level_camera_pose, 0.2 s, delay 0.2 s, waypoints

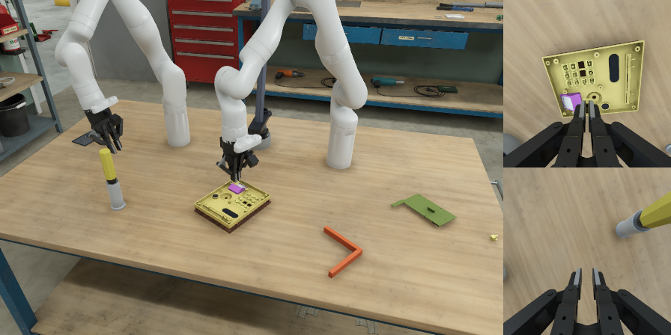R -467 656 1126, 25 97 -8, -58 8 -81, 16. L -56 688 996, -1 100 7, -77 4 -64, 4. Camera 812, -1 55 83, 100 1 0
R383664531525597492442508419016 L486672499499600507423504436004

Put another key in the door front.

R374666531502600496442498419016 L492681496501600503430503429000
